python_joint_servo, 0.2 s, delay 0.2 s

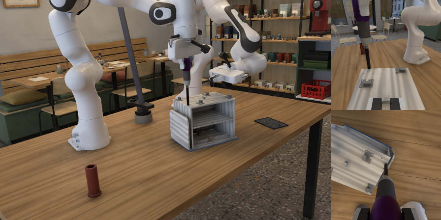R joints 37 -17 -4 131 -1 65 26, 447 -112 1132, 0 0 -100, 14 -99 0, 36. L joints 49 8 -36 136 82 91 36, 450 64 1039, -33 -93 -16, -94 34 0, 10. Camera 1325 -1063 1343, -70 65 -30, 69 72 -6
right.servo_j([0.653, -0.298, -0.077, 2.291, -0.025, 1.140, 0.447])
right.gripper.move(0.036)
left.servo_j([0.849, 0.147, -0.630, 2.372, 1.429, 1.582, 0.633])
left.gripper.move(0.010)

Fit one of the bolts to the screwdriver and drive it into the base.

right.servo_j([0.653, -0.296, -0.077, 2.298, -0.027, 1.133, 0.448])
right.gripper.move(0.027)
